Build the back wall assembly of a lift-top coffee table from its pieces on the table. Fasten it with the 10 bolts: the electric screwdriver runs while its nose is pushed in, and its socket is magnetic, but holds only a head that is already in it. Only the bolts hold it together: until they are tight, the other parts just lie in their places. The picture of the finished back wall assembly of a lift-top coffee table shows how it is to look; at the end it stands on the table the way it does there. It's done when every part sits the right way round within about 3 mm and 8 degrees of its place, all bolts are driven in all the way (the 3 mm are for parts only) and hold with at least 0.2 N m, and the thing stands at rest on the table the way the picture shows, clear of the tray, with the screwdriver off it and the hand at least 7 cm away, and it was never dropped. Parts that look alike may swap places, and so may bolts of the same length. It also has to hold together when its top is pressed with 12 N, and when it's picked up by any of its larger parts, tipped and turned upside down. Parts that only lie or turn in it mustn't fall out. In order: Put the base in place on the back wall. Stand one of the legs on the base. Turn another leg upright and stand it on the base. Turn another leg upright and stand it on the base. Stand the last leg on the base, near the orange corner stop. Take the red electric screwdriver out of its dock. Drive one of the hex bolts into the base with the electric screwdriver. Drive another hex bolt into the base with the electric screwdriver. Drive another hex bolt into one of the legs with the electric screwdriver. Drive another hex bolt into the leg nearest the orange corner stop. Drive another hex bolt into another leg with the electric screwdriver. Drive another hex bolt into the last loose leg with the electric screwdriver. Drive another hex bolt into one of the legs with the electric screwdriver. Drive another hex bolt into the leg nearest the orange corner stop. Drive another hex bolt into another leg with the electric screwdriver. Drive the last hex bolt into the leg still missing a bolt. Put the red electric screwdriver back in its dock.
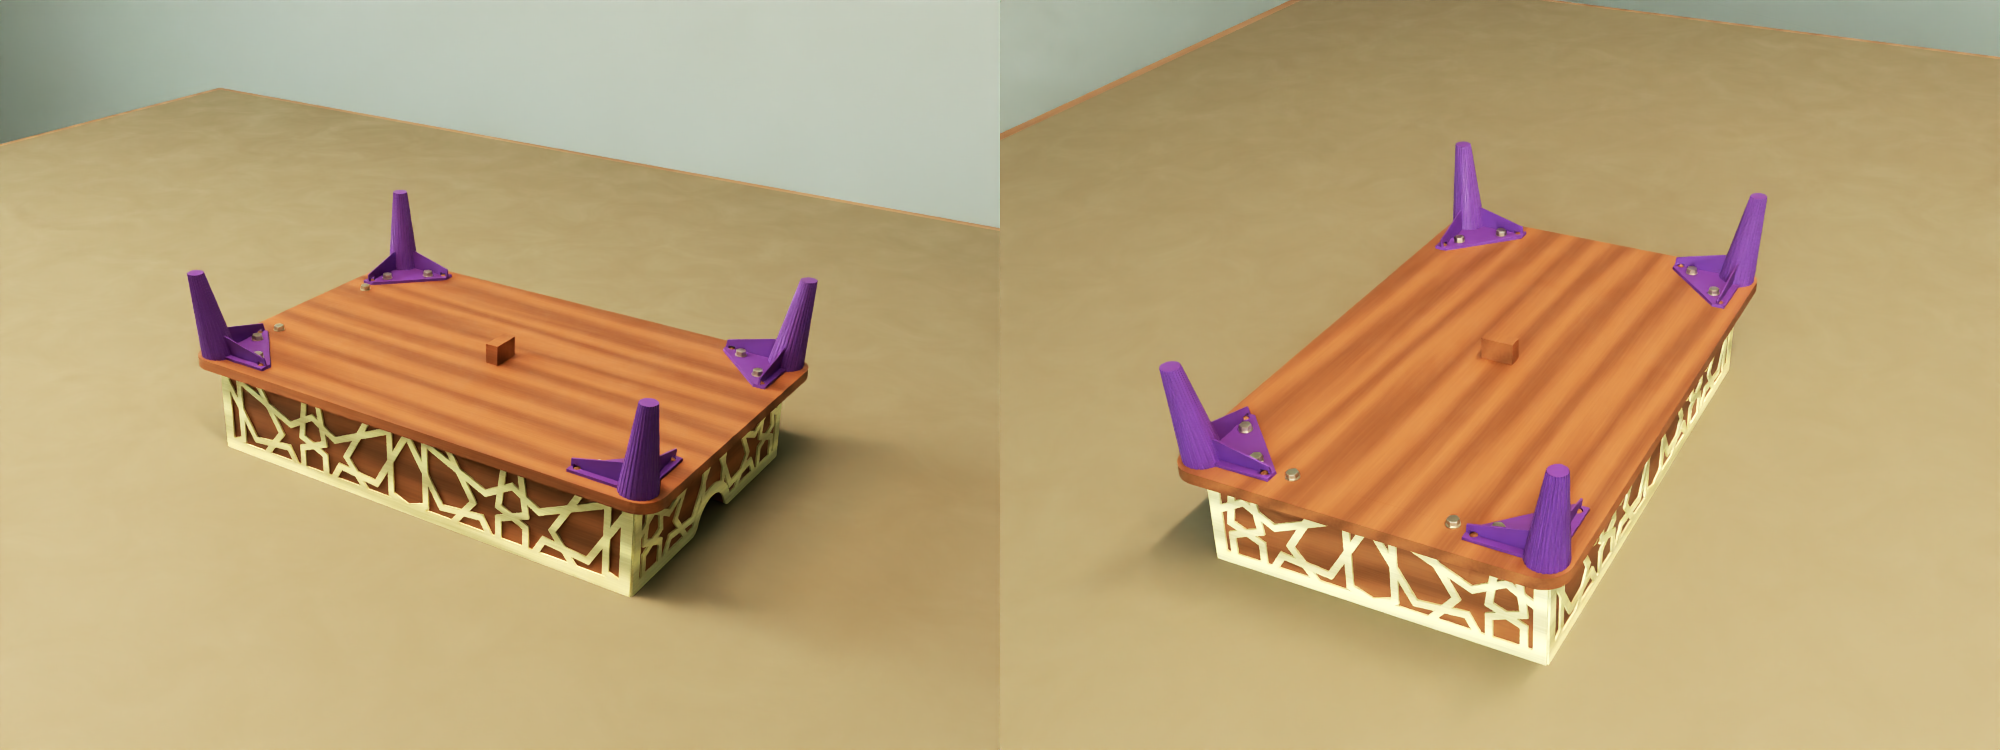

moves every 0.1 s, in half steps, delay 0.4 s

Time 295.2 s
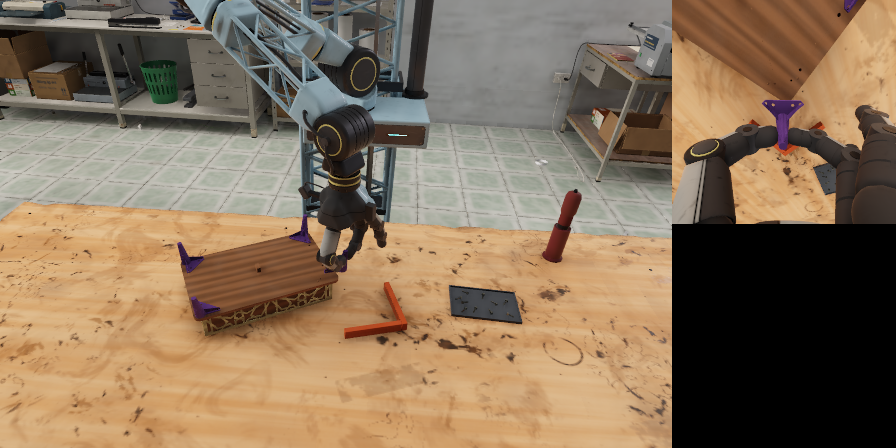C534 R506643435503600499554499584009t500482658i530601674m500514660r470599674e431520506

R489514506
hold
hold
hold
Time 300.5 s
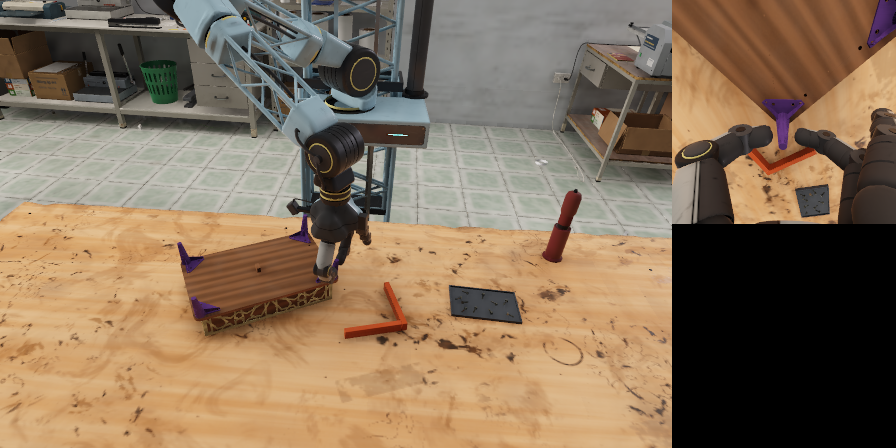C534 R502652439503600501538498592027t500473658i530617664m500524660r470617663e426526506

R501486502m500503500
R500476500
R500472500i500501499
R500476500
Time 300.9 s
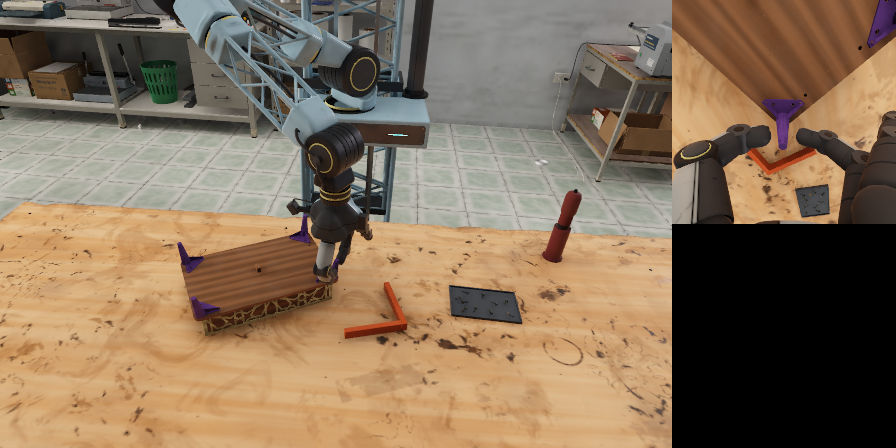C534 R502652439503600501538498592030t500472658i530624657m500525660r470624657e426526506

R500482500
hold
R500496500
hold
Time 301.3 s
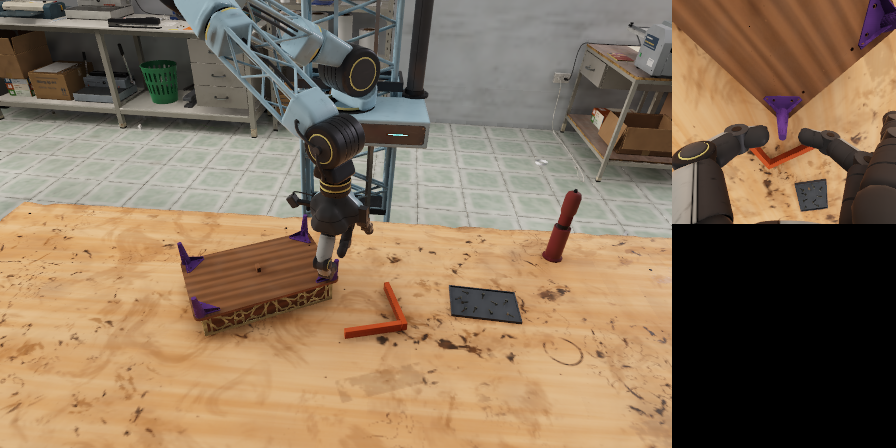C534 R502647439503600501538498592035t500470657i530624657m500528660r470624657e427524508

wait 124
Rt500497504i500498502m500504503r500499501
Rt500484514i500490508m500518513r500490508
Rt500462521i500478516m500540520r500478516
Rt500451516i500474517m500551515r500474517
Rt500458507i500475514m500543505r500475514
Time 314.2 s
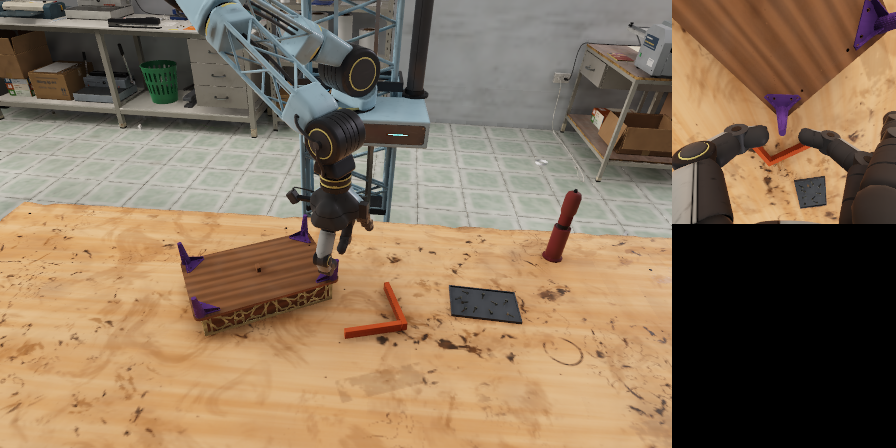C534 R502645439502600501538498592035t500469658i530624657m500528660r470624657e427522509

Rt500474500
Rt500484497m500510498
Ri500497501r500497501
hold
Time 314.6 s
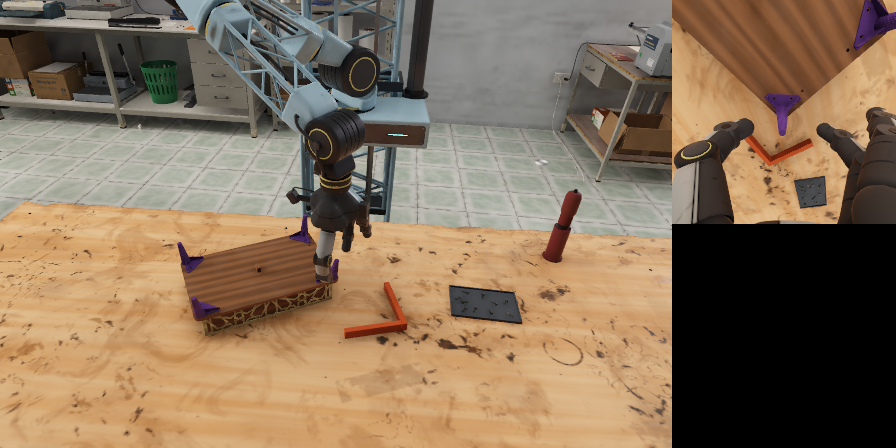C534 R502646439502600501538498592104t500438678i530606671m500566680r470606671e427522509

hold
hold
hold
hold
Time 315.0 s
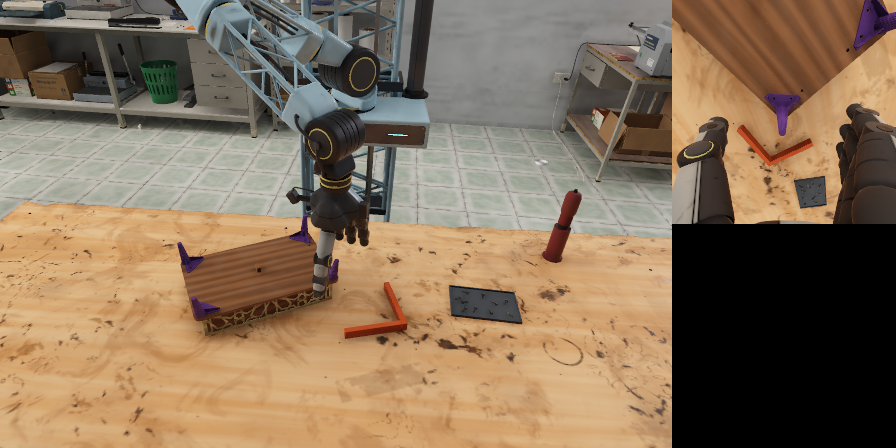C534 R502645439502600501538498592152t500410677i530591678m500590678r470591678e427522509

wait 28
R502498499t500502500i500498500m500498500r500498500
R504490500t500506500i500494500m500495500r500494500e499500503
R512480501503502501500t500509500i500491500m500491500r500491500
R529470503509508504500t500510500i500490500m500490500r500490500
R550466505518514509500t500510499i500490499m500490499r500490499e544494454
R573468507527518513500t500508499i500490499m500490499r500490499e561510427
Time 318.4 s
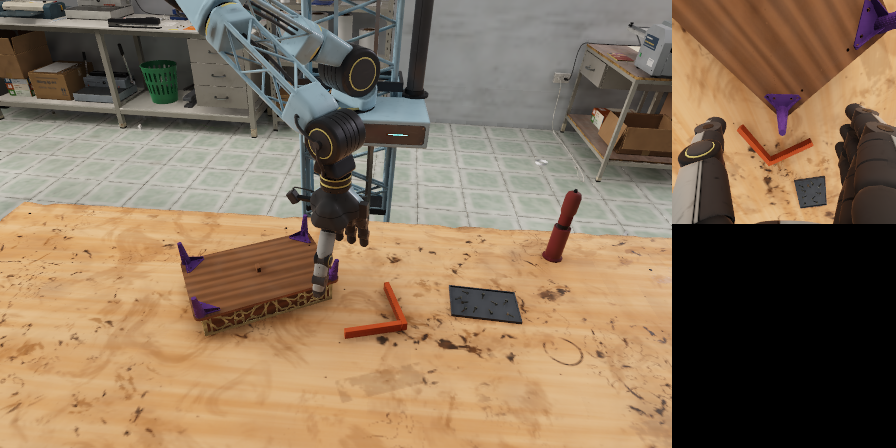C534 R502645439503600501538498592152t500409676i530589678m500589678r470589678e427522509

R588474508532522515500t500507499i500490499m500490499r500490499
R597480508536524517500t500506500i500490500m500489500r500490500e595516405
R600484511536524517500t500507500i500489500m500489500r500489500
R600490511538526516500t500508500i500488500m500488500r500488500
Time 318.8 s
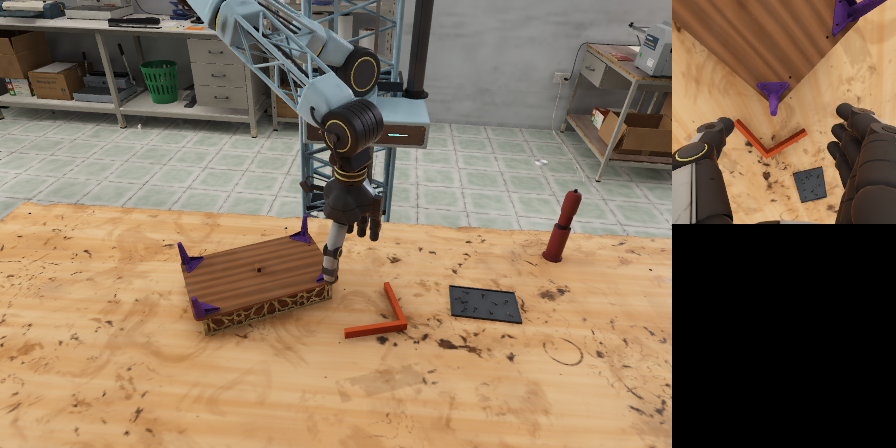C534 R510639440499600509545492589132t500421676i530576678m500576678r470576678e431520505

R604494513538526516500t500509500i500488500m500488500r500488500e602542415
R608496513539526518500t500509499i500488500m500489500r500489500
R609498515539528518500t500509499i500489500m500489500r500489500
R610500517539528518500t500509500i500495500m500495500r500495500e599564435
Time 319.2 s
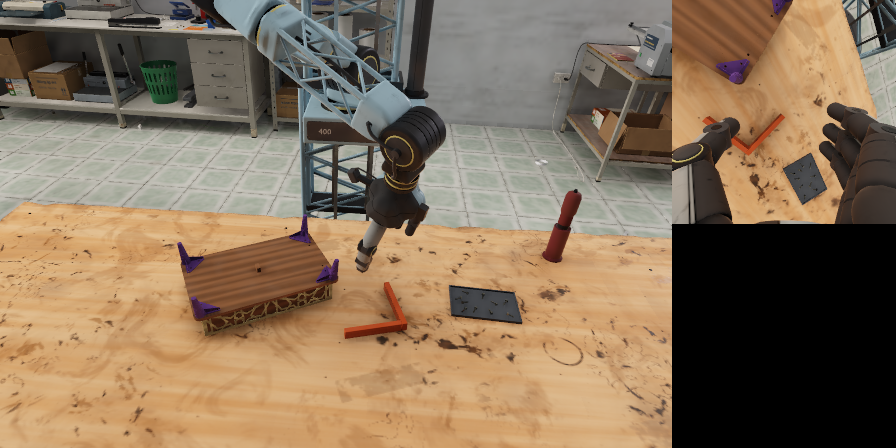C534 R529635442492594534561478576112t500428676i530563678m500563678r470563678e449524488

R610502517538528516500t500510500i500496500m500496500r500495500
R609504518538528516500t500511500m500498500
R609504518538528516500t500499500i500499500m500499500r500499500
R608506520540526515500t500502500i500497500m500497500r500497500e583578461
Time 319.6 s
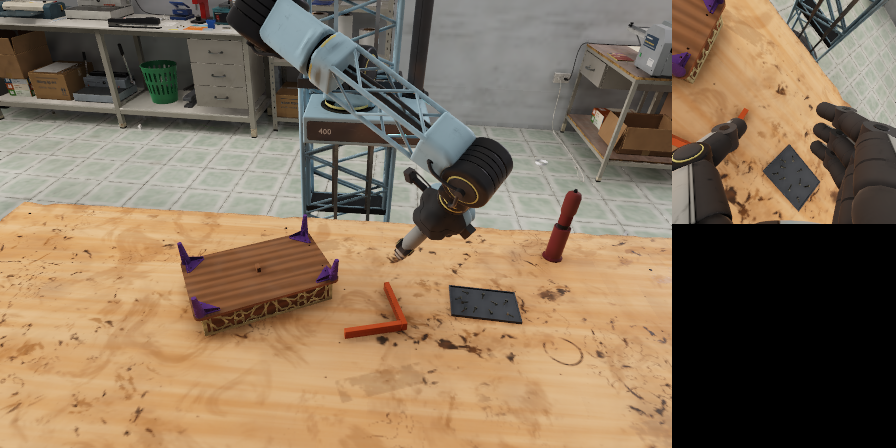C534 R551634446490580559577468555089t500438675i530549678m500550678r470550678e470532471

R607508519540528515500t500503500i500496500m500496500r500497500
R606510521538528516500
R607508523538528516500t500504500i500498500
R608510525538528516500t500504500
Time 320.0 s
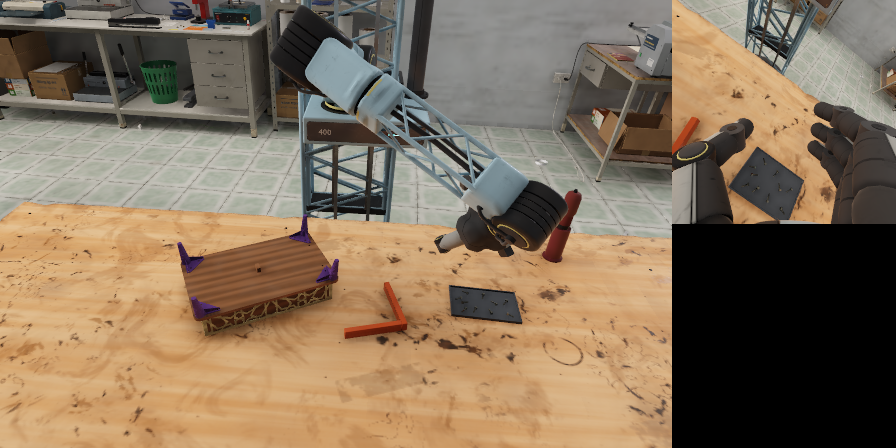C534 R573634450495560580590467530079t500445676i530547678m500548678r470547678e490546461

R608510525538528516500i500503500m500502500r500502500e554578487
R606512526537528515500
R605514528537528515500i500502500
R604514531535528515500
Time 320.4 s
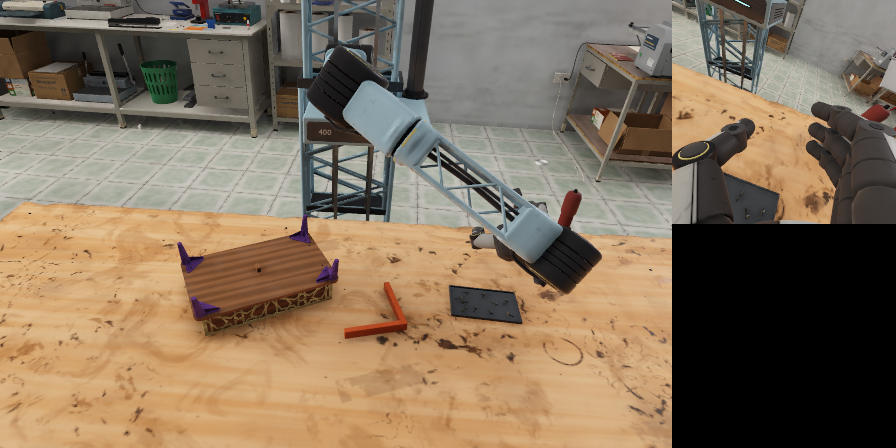C534 R596634454506537593596474504072t500448676i530544678m500544678r470544678e506561455

R600514536532526515500
R586512534529524512500
R569512536520518508500
R547510530512512505500
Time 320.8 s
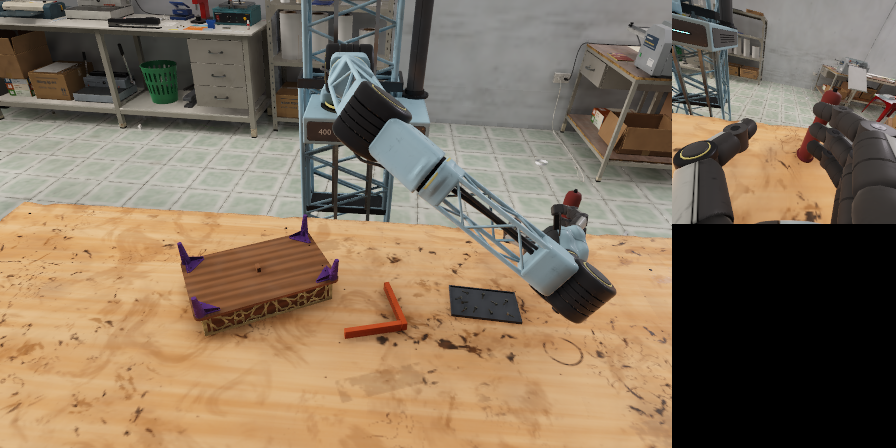C534 R618636460520514597598487482072t500451676i530546678m500546678r470546678e518575453

R527508522
R511504512
R503500505
hold
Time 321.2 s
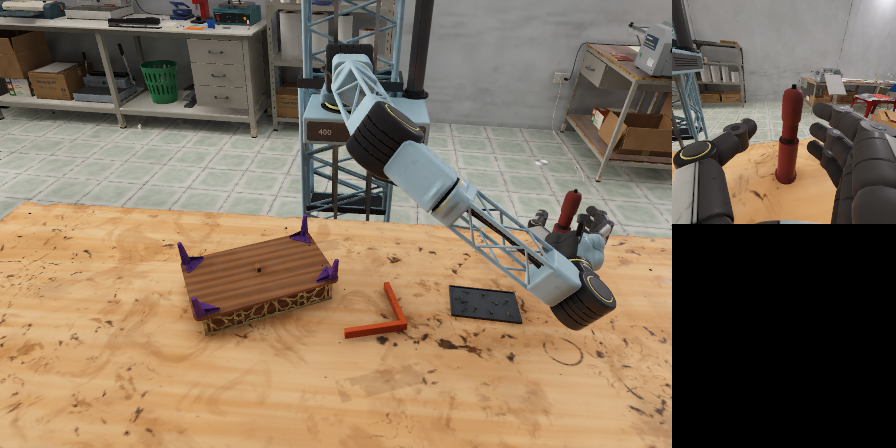C534 R635638467532499595595500468072t500451676i530546678m500546678r470546678e524585453

hold
hold
R500500500
hold
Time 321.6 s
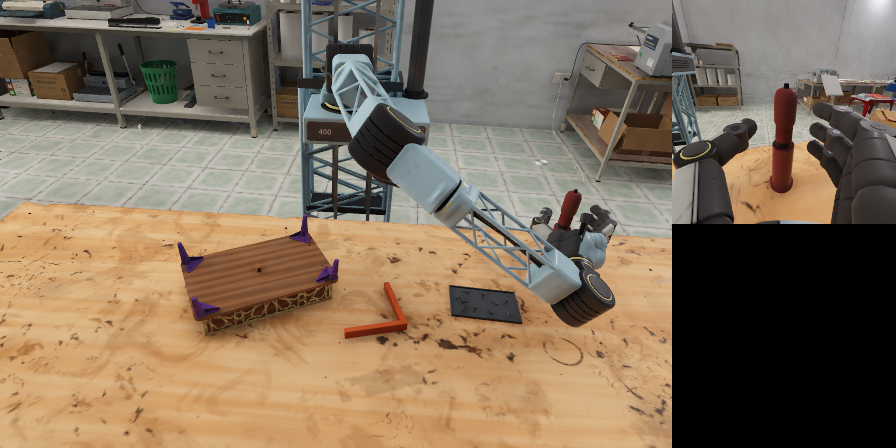C534 R638639470533498594594501467072t500451676i530546678m500546678r470546678e525586454

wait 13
R501500502t500504500i500497500m500497500r500497500
R503500505t500507500i500493500m500493500r500493500
R504500512t500510500i500490500m500490500r500490500
R508500519t500512500i500488500m500488500r500488500
R508500523499502498500t500503500i500499500m500499500r500499500
R509500527t500510498i500496499m500496499r500496499
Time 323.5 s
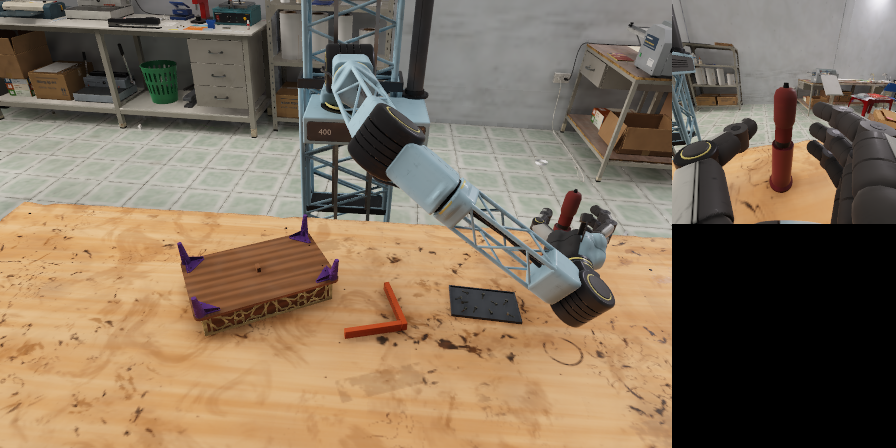C534 R638639470534498594594501466070t500452676i530545678m500545678r470545678e525586454

R507500521t500518495i500491498m500491498r500491498
R506500515t500523494i500487498m500487498r500487498
R504500507t500518495i500489498m500489498r500489498
Rt500492504i500503502m500504502r500503502
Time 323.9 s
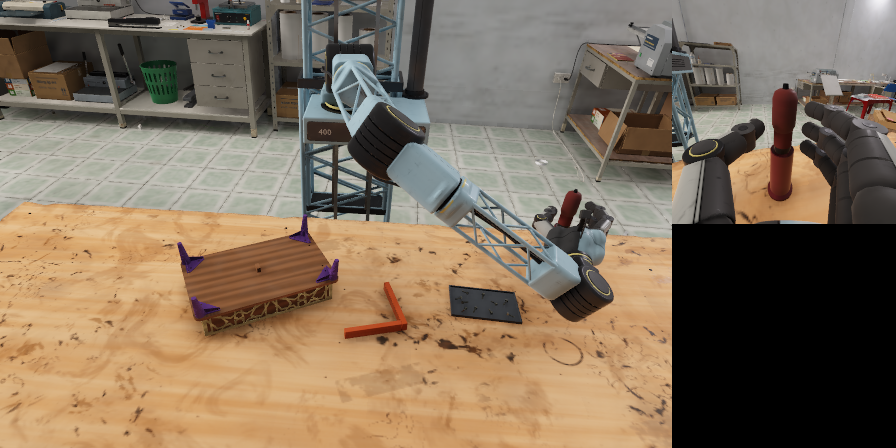C534 R639639474534498594594500466051t500461676i530536678m500536678r470536678e525585454

Rt500489504m500505502
Rt500494503m500503501r500501502
Ri500501500r500494500
R498500501t500501500r500489500
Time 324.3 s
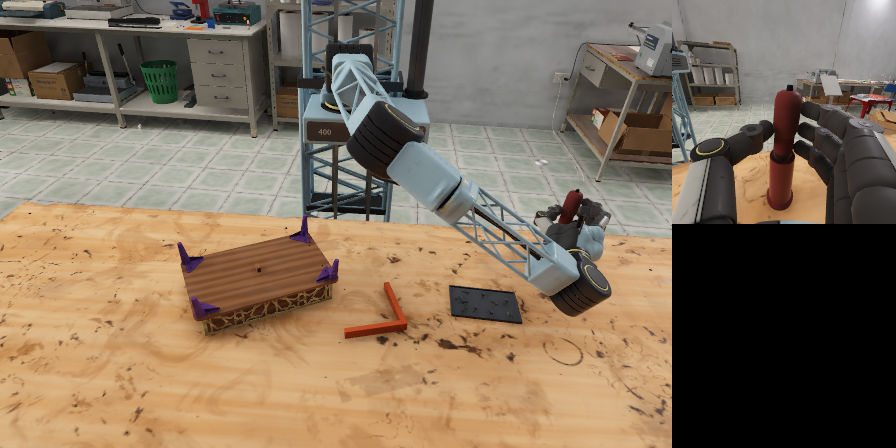C534 R640639476534498594594500466030t500475673i530529677m500528677r470525676e525585453

Rt500505498i500497499m500497499r500499499
Rt500514496i500492499m500493499r500497499
Rt500521493i500488497m500489498r500494497
Rt500520493i500488497m500490498r500492497
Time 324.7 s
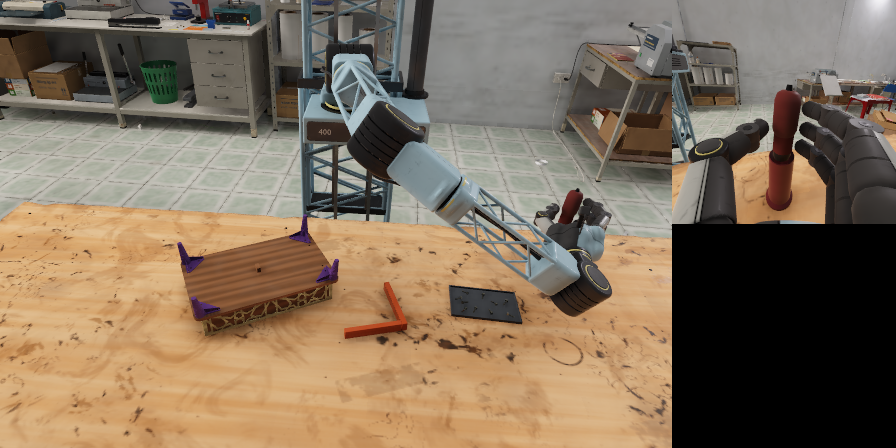C534 R641639476534498594594500466041t500467676i530532678m500531678r470526678e525585453

Rt500519493i500487497m500489497r500490497
hold
hold
R500498500
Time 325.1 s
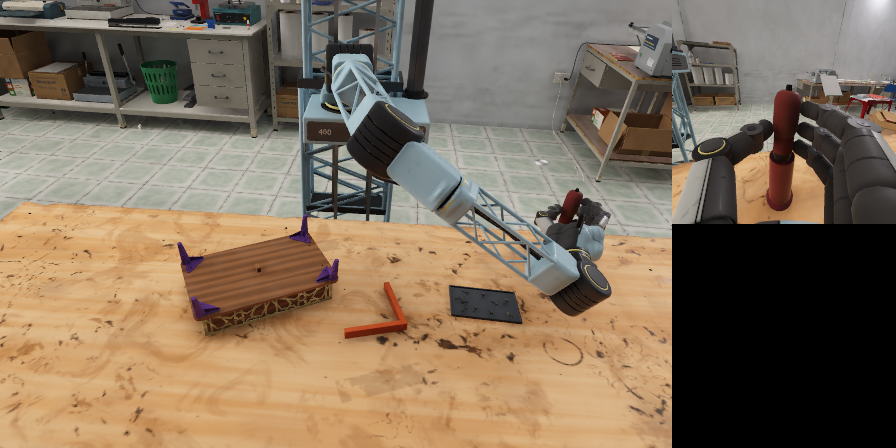C534 R640639476534498594594500466030t500474674i530528678m500527677r470523677e525585453

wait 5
R500500500t500517494i500489497m500490498r500492498
Rt500508498i500495499m500496499r500496499
Rt500499500i500500501m500501500r500501500
Ri500501500
Rm500501500r500501500
Rt500500499i500501500m500501500r500501500
Rt500499500i500502500m500502500r500502500
Rt500497500i500504500m500503500r500503500
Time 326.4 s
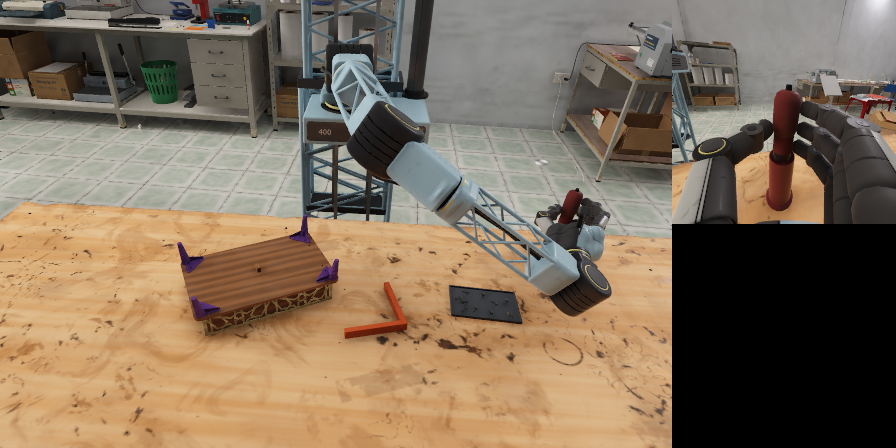C534 R640639476534498594594500466031t500473675i530529678m500528678r470523677e525585453

Rt500496500
Rt500497500i500501500m500501500
Rt500497500r500504500
Rt500498501r500504500
Rt500498501m500501500
Rt500498501r500502501
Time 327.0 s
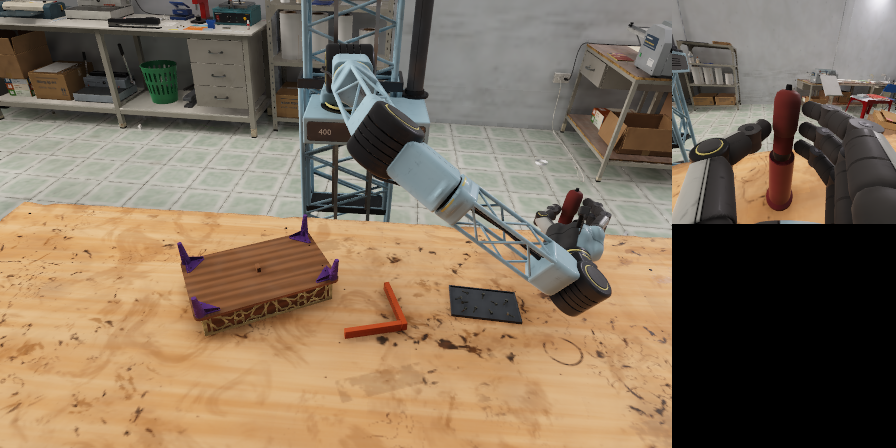C534 R640639476534498594594500466038t500470675i530533678m500531678r470527678e525585453

hold
hold
hold
hold
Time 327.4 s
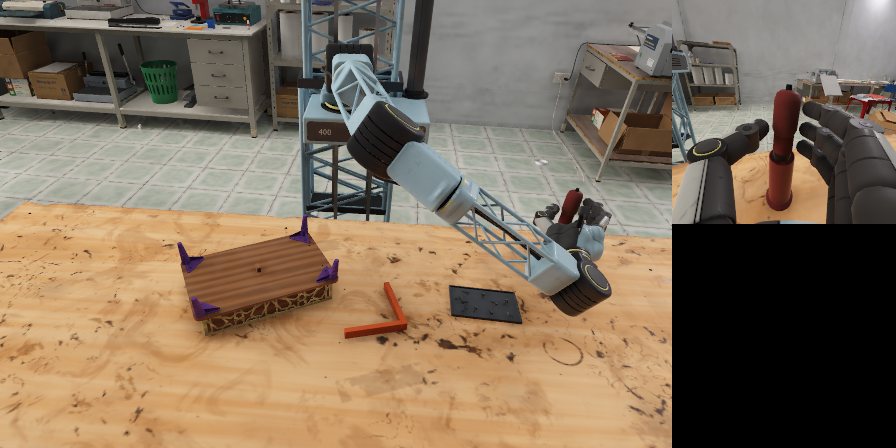C534 R640639476534498594594500466042t500467676i530532678m500532678r470531678e525585453

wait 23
R500500500500498500500
R500498500499496503500
R503498501497492504500
R504498503496488505500
R505500502495484507500
R505498502495480507500
R505498502494482505500
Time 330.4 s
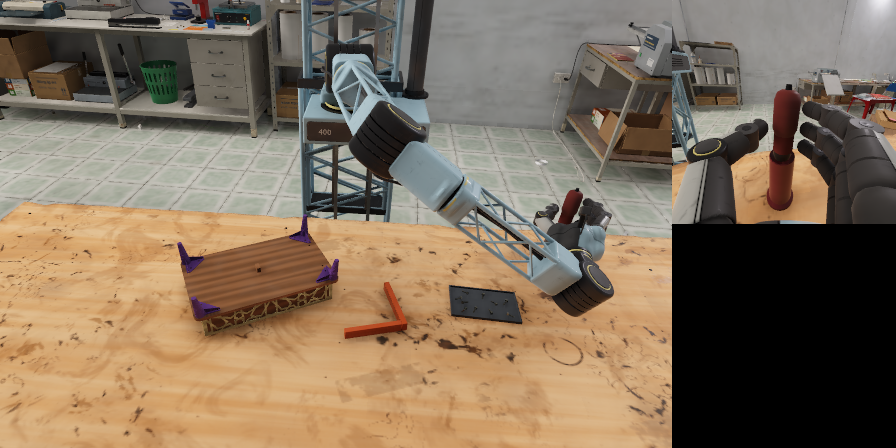C534 R641639476533499595595501467043t500466676i530532678m500532678r470532678e526584454

R504498503496488505500
hold
hold
R500500500500498500500
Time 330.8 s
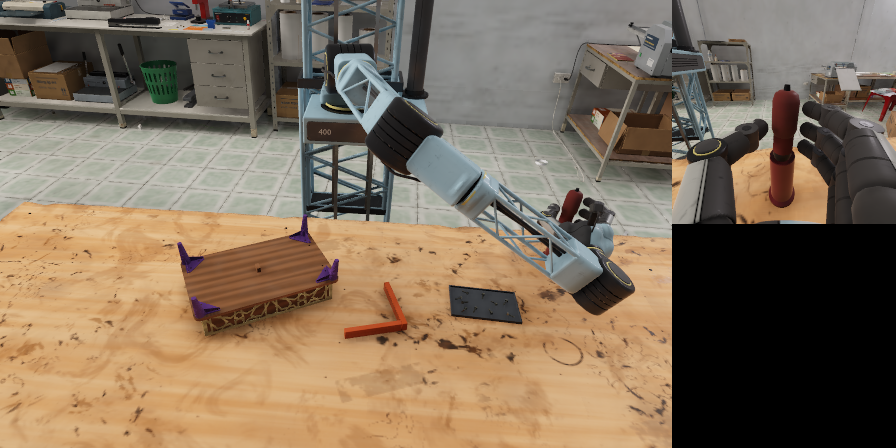C534 R641639477521503598598504478043t500466676i530532678m500532678r470532678e534583455

Rt500503500i500496499m500497500r500496499
Rt500507500i500492499m500494500r500492499
Rt500510500i500489500m500491500r500489500
Rt500511500i500489500m500489500r500490500
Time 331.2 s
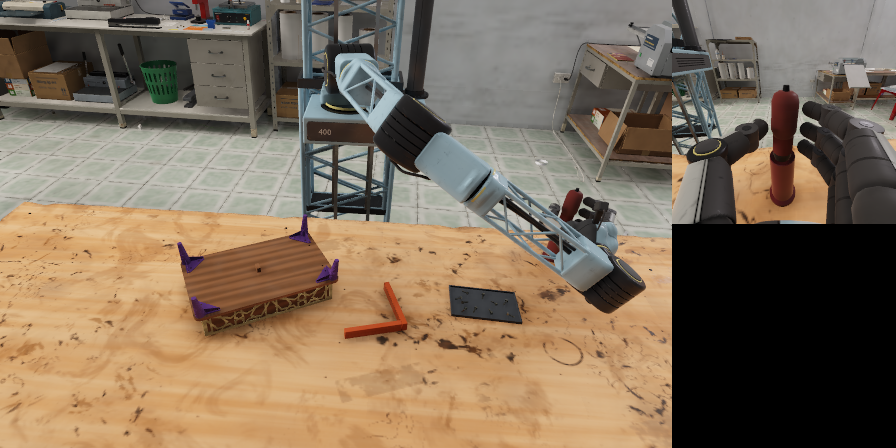C534 R641639477518505598598505482043t500466676i530532678m500532678r470532678e538582456

Rt500503499i500500499m500501500r500501500
Rt500511495i500497497m500498498r500499498
Rt500520491i500493496m500494496r500494496
Rt500520492i500490497m500491497r500492497
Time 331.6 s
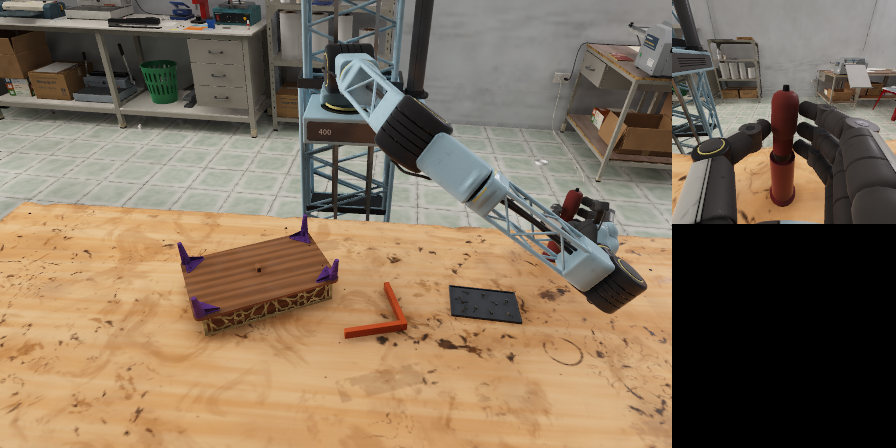C534 R641639477517505598598505483032t500471676i530526678m500527678r470524678e538582456

Rt500520492i500487497m500489497r500491497
Rt500520493
hold
hold
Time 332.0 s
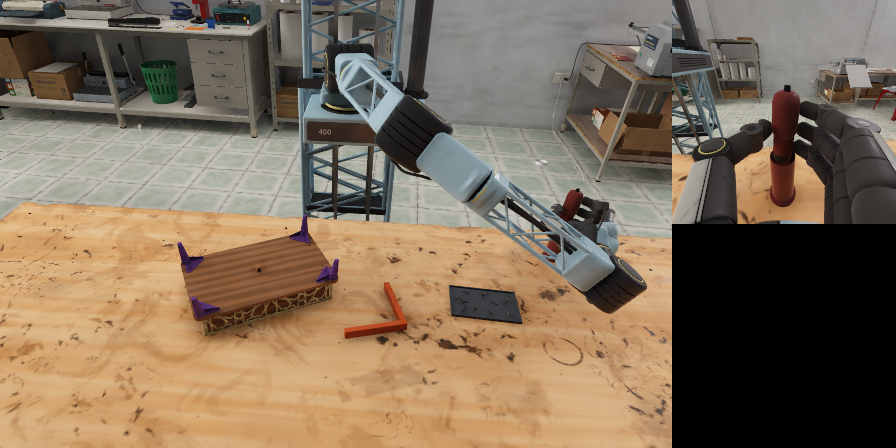C534 R641639477517505598598505483030t500473675i530527677m500527677r470523677e538582456

hold
Ri500488497
hold
hold
hold
Rr500492498
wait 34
Ri500487496
hold
R500494500
R500486500m500490498
R500468500
R500448500
R500430500
R500420500
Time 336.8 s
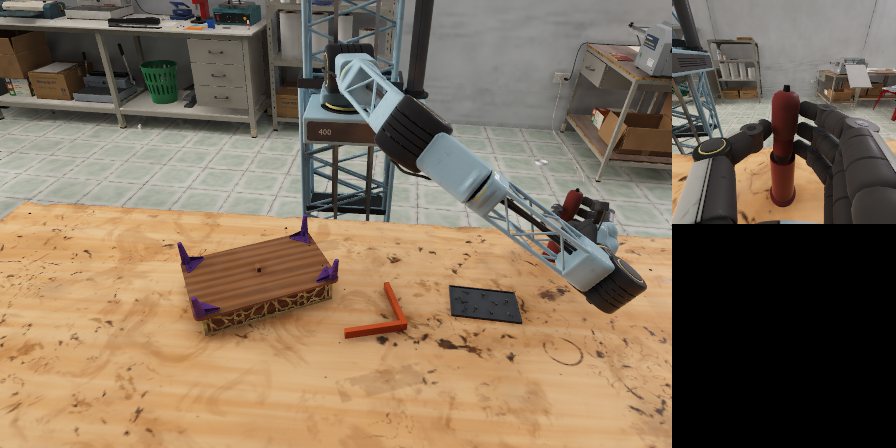C534 R641639477517505598598505483030t500473675i530526677m500526677r470523677e538582456

R499420503
R499426503e482460500
R498444501
R499462498
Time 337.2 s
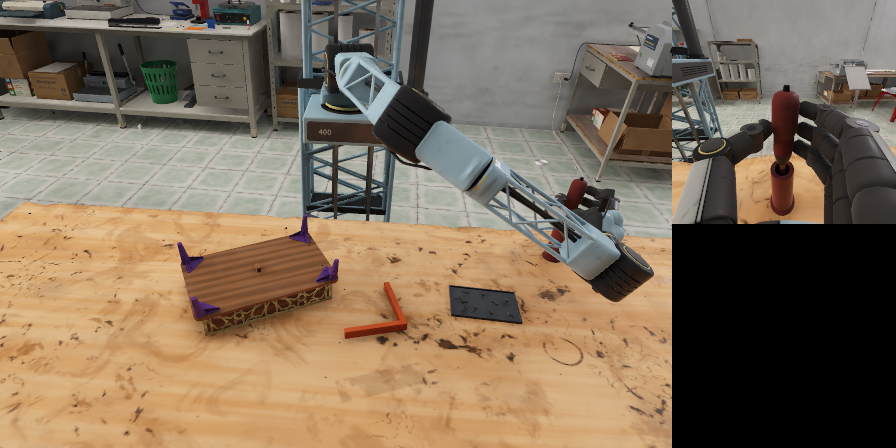C534 R642630477517505598598505482030t500473675i530526677m500526678r470523677e536576456

R500476500
R500476500
R501464502500500504500
R505446502500500509500
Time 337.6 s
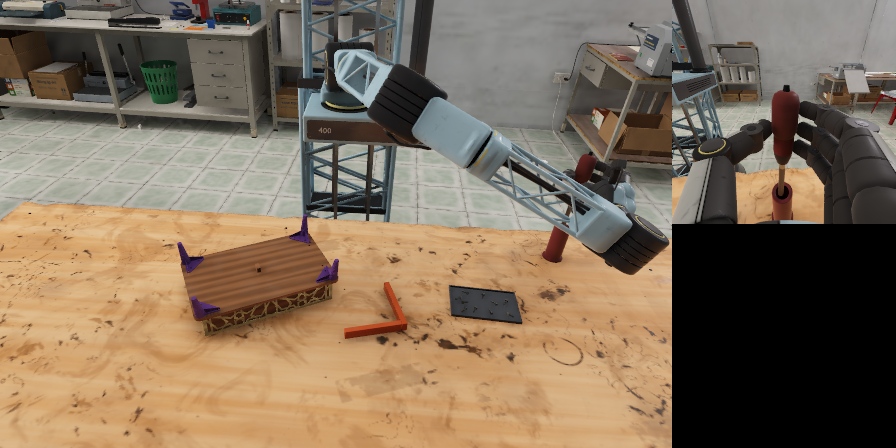C534 R641615477517506598598505482030t500473675i530526677m500526678r470523677e533567456

R518432509500498525500
R530426514497496547500
R542436519496496561500
R542454521494498566500
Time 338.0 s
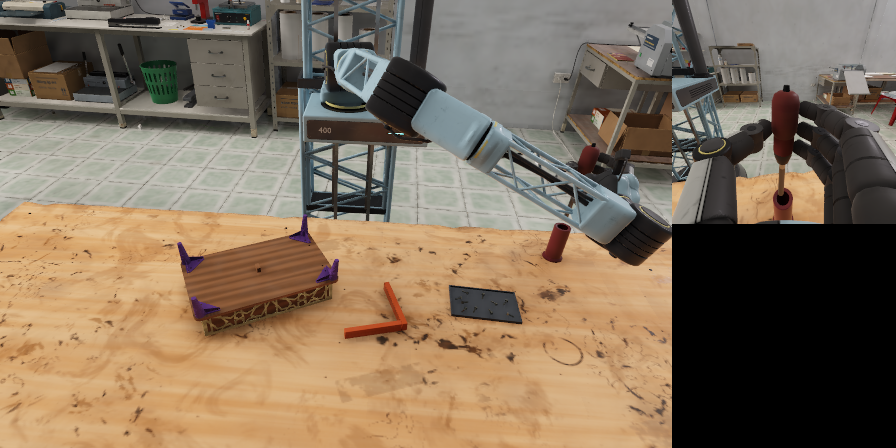C534 R642610477517506598598506482030t500473675i530526677m500526678r470523677e533564456

R538476521492500567500
R533490521491500568500m500489497
R526504520491502568500
R518516518490506566500
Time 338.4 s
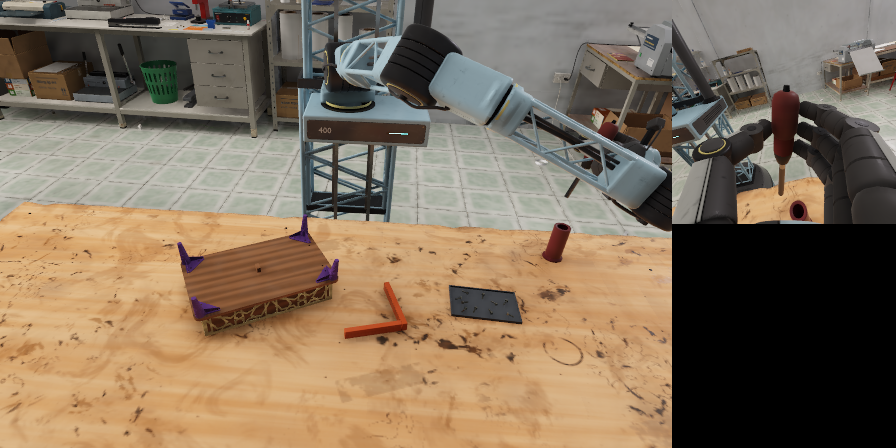C534 R647596479513512598593534484030t500473675i530526677m500526678r470523677e541550461

R507526514488508567500
R499532512485510566500
R493538508485510566500
R485542501484512565500
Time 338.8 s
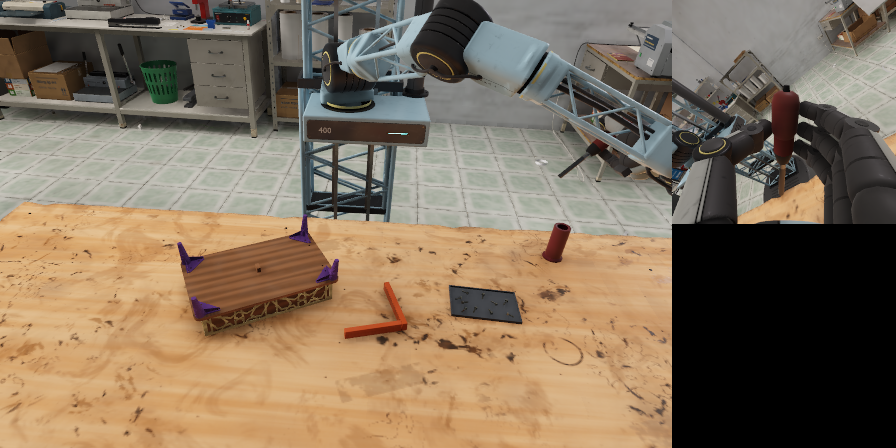C534 R654594483505522597566572480030t500473675i530526677m500526678r470524678e554541468

R474544498484514565500
R463544494482518564500
R454542490481518562500e502470521
R445540486479520563500
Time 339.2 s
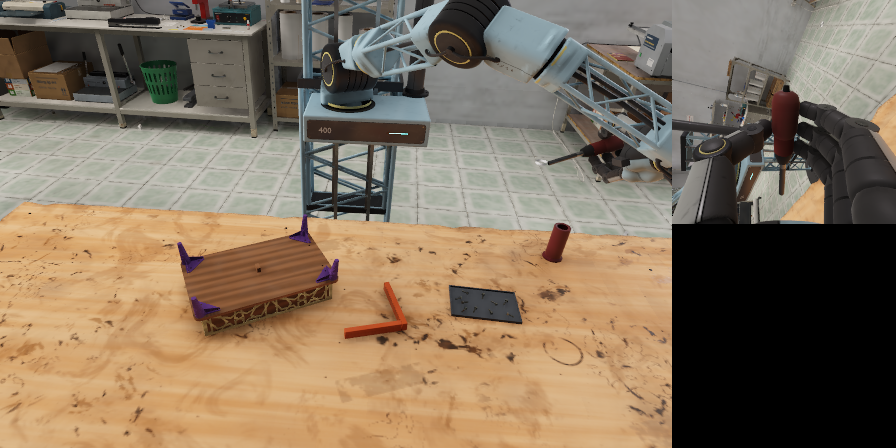C534 R654601486499531595525592470030t500473675i530526677m500526678r470524678e562536474

R438538481479522563500
R430530478478524561500
R420526476477526559500
R415520475476528558500
